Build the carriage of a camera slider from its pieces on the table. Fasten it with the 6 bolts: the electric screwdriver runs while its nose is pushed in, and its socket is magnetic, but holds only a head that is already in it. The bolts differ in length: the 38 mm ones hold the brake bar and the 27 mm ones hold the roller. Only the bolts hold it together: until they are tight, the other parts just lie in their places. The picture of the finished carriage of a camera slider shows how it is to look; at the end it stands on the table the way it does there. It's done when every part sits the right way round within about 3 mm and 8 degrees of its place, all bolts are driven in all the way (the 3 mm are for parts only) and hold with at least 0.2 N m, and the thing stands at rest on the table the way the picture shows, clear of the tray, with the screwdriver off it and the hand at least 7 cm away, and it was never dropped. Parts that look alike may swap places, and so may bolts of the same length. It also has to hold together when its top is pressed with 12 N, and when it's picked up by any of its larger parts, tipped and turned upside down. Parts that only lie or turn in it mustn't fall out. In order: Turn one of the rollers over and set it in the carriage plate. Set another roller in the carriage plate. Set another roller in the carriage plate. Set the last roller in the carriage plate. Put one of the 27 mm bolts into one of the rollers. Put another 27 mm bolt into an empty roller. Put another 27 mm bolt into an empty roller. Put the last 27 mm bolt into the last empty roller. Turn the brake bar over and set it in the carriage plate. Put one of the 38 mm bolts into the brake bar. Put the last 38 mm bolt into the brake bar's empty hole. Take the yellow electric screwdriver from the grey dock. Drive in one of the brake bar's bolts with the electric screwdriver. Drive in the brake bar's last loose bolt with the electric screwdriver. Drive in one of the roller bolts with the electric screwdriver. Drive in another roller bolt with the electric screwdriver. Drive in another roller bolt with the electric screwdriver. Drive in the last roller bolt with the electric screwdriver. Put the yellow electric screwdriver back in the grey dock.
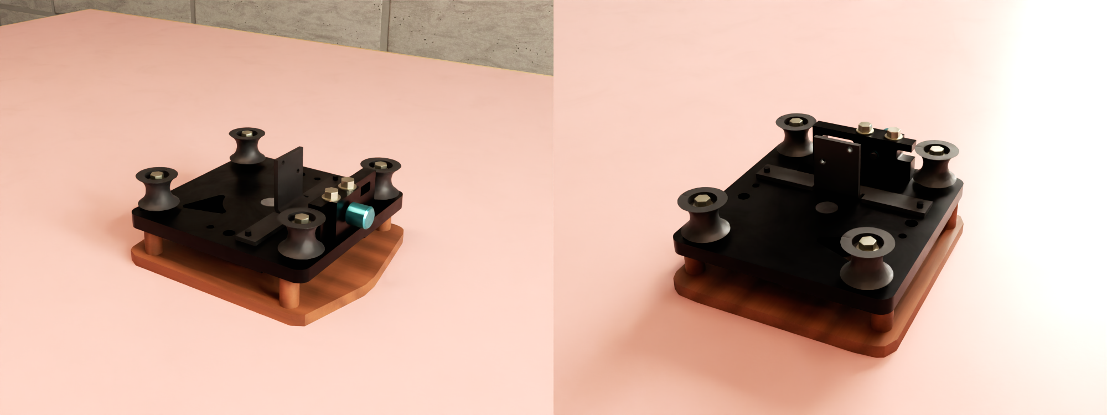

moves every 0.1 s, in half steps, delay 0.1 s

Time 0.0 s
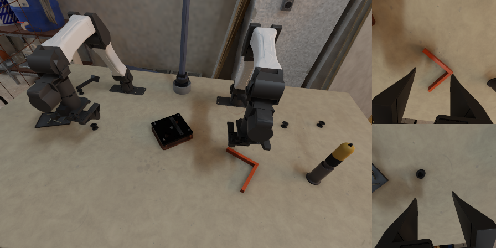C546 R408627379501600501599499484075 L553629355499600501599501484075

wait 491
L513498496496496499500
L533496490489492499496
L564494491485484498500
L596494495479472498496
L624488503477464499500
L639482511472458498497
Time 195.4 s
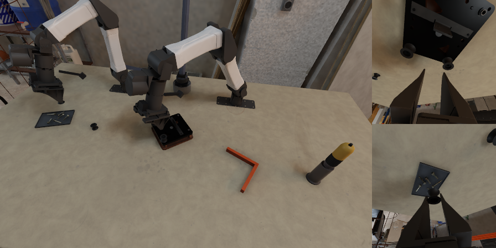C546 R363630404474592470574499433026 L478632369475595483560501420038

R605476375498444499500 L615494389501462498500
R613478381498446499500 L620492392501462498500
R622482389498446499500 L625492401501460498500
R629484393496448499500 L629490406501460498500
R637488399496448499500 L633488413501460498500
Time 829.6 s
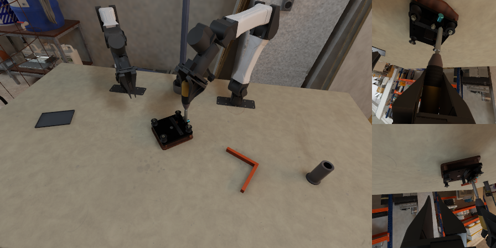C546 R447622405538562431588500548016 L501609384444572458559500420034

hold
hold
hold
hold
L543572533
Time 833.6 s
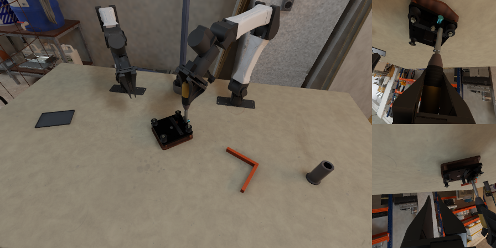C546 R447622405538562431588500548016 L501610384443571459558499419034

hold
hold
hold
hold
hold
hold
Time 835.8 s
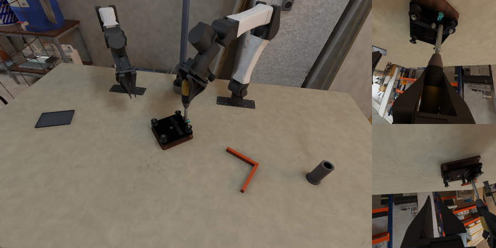C546 R447622405538562431588500548016 L501607384442569457558499419034

L474430470
L478434473482500518500
L478436475
L481440477
L481442478
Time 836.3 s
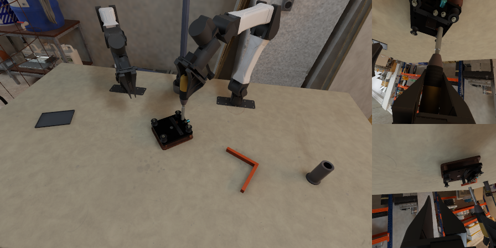C546 R447622405538562431588500548016 L499602382439565455559498419034

hold
hold
hold
hold
hold
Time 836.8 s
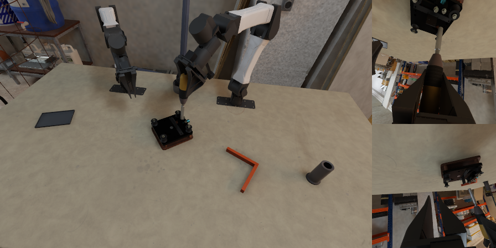C546 R447622405538562431588500548016 L499601382439564454559498419034

hold
hold
hold
hold
hold
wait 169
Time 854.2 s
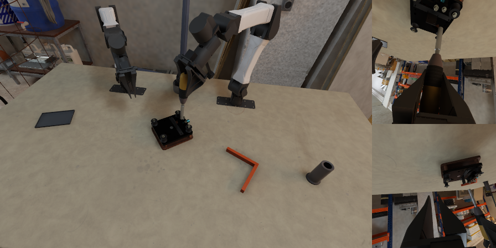C546 R447623405538562431588500548016 L499600381438564454559498419034

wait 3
L481462487494502508500
L477468494501502504500
L474460505501506504500
L473446521498510509500
L477448530493512512500
L482462539490516515500
L490474536488514516500
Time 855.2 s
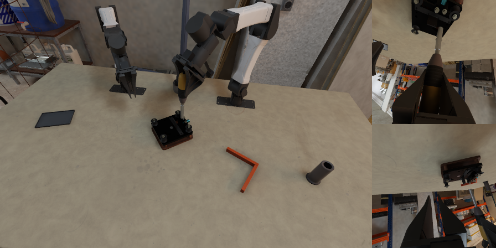C546 R447623405538562431588500548016 L498600383440567457557499418034

L500484529
L504490520
hold
L485474498
hold
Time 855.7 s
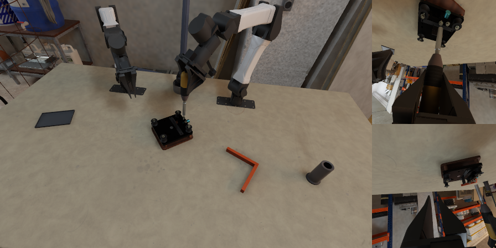C546 R447623405538562431588500548016 L500603389438568461553499415034

hold
hold
hold
hold
hold
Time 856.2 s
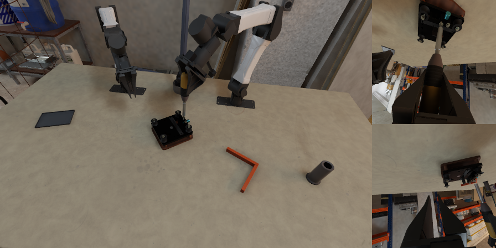C546 R447623405538562431588500548016 L500604389438568461553499415034

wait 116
L482464489487502514500
L481478487491502511500
L483488484492502507500
L483492484493502506500
L481494485
L480496483495502506500
hold
L478490483493502506500
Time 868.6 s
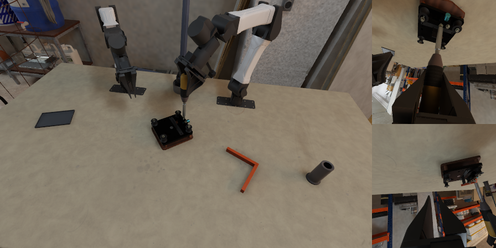C546 R447623405538562431588500548016 L500605389439569461553499415034

L477482484
L474472483491502511500
L472464481
L472462481
hold
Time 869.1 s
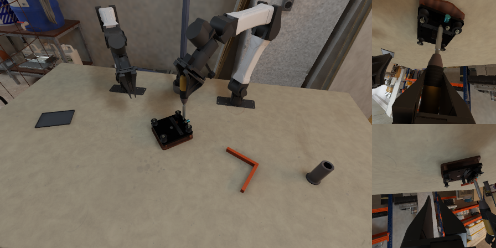C546 R447623405538562431588500548016 L499606389440570462553499415034

L471464479
L471466479491500513500
hold
L477472484493500511500
L492484494495500506500
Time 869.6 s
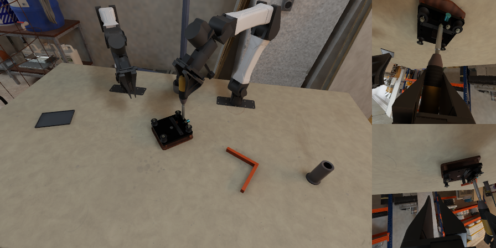C546 R447623405538562431588500548016 L498606388440570462553499415034

L501492502497500503500
L502494501
hold
hold
hold
hold
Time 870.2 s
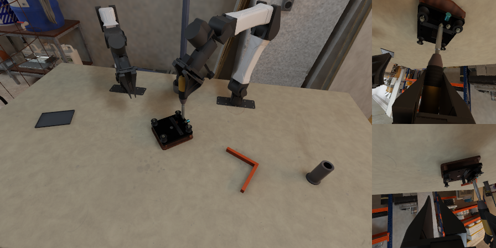C546 R447623405538562431588500548016 L498606388440570462553499415034

hold
hold
hold
hold
hold
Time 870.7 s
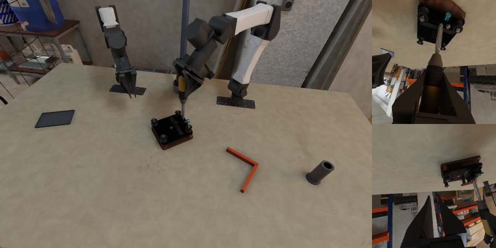C546 R447623405538562431588500548016 L498606388440570462553499415034

hold
hold
hold
hold
hold
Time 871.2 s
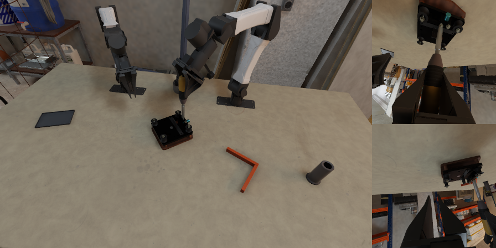C546 R447623405538562431588500548016 L498606388440570462553499415034

hold
hold
hold
hold
hold
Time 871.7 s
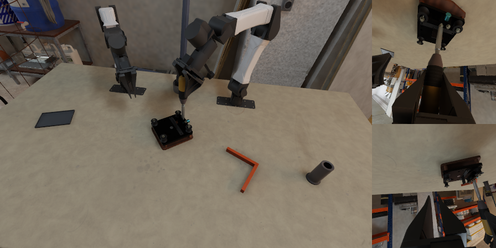C546 R447623405538562431588500548016 L498606388440570462553499415034

hold
hold
hold
hold
hold
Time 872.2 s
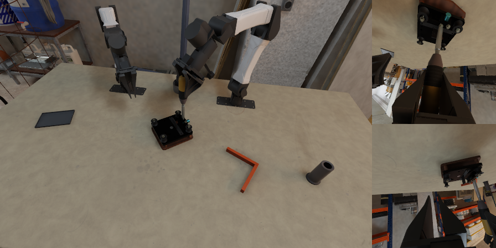C546 R447623405538562431588500548016 L498606388440570462553499415034

hold
hold
hold
hold
hold
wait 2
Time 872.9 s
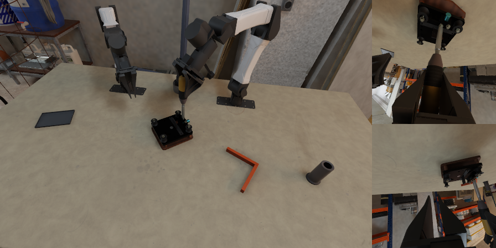C546 R447623405538562431588500548016 L498606388440570462553499415034

hold
hold
hold
hold
hold
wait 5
